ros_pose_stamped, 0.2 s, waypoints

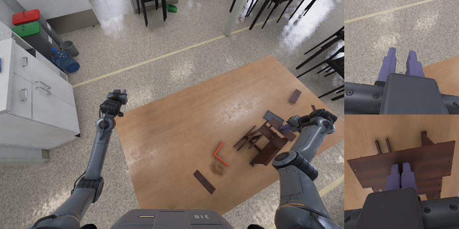R 417 -742 202, 0 -1 -100, -78 -63 0, 7. L 621 317 323, 82 11 -57, 1 -99 -17, 22. Base. Head 0 68. Camera 217 0 943, 38 0 -93, 0 -100 0
right_pose: {position: {x: 0.4169, y: -0.7425, z: 0.2022}, orientation: {x: 0.902, y: -0.432, z: 0.001, w: 0.003}}
right_gripper: {position: 0.0068}
left_pose: {position: {x: 0.6208, y: 0.3170, z: 0.3234}, orientation: {x: -0.885, y: 0.034, z: -0.458, w: 0.079}}
left_gripper: {position: 0.0218}
base: {forward: 0.0000, left: 0.0000, turn_left: 0.000}
head: {pan: 0.001, tilt: 1.186}

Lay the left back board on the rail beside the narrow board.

right_pose: {position: {x: 0.4169, y: -0.7425, z: 0.2002}, orientation: {x: 0.902, y: -0.432, z: 0.001, w: 0.003}}
right_gripper: {position: 0.0000}
base: {forward: 0.0002, left: -0.0001, turn_left: 0.000}
